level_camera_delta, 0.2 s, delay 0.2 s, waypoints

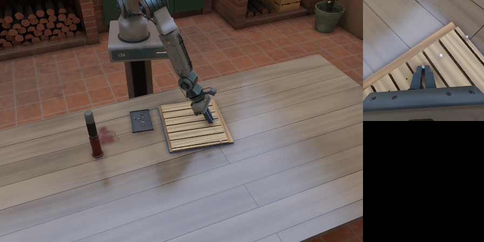R 130 1064 1204, 47 87 -16, -31 0 -95, 6. Base. Camera 1097, 0 66 75, 100 0 0

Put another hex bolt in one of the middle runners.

R502502501501499500497 B500500499
